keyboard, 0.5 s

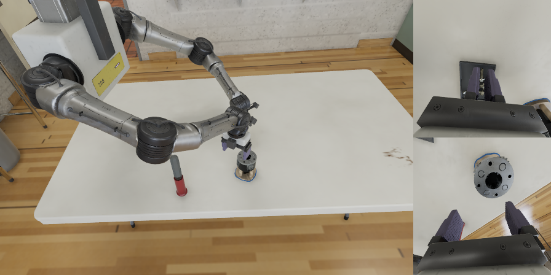R 71 767 663, 1 100 0, 83 -1 -56, 82. L 128 895 914, 12 99 7, 47 1 -88, 13. Base. Camera 940, -4 72 69, 100 6 0

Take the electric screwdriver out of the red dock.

R> a92 r56 s31 q2 x13
